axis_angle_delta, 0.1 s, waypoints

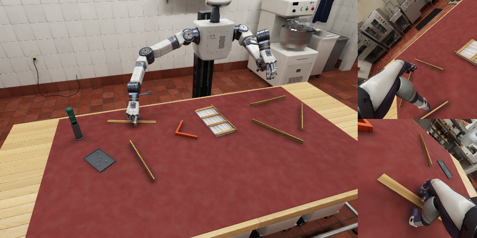R 528 -693 -2, 0 0 -100, 96 -29 0, 27, tips 16 18 106, 16 76 108, 6 43 74, -10 40 66, -21 39 60. L 618 95 275, 0 0 -100, -100 0 0, 96, tips 15 12 123, 21 -106 124, 4 -106 125, -13 -107 122, -28 -104 102. Base. Camera 1659 -729 833, -78 21 -59, 27 96 0

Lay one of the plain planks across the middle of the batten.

right position: 0.0 0.0 -0.1; rotation: 0.66 0.66 -0.36 0.3; gripper: 2.7; thumb: 0.0 -0.1 0.0; index: 0.0 0.1 0.0; middle: 0.0 0.0 0.0; ring: 0.0 0.0 0.0; little: 0.0 0.0 0.0
